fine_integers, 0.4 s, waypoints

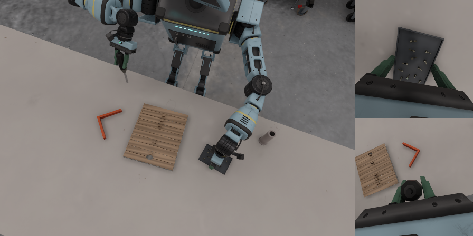R 439 -272 1000, 54 -10 -84, -18 -98 0, 35. L 679 291 773, 0 0 -100, 97 -25 0, 96. Base. Camera 1010 138 1811, -42 -8 -90, -28 96 5
43899,-27219,99981,29509,-2618,8835,3520,67855,29069,77340,-24848,-19195,43,9569,0,0,0

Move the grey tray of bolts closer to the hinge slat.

43871,-27205,100077,29508,-2617,8837,10,67843,29080,79246,-24859,-19192,31,8560,11,22,0
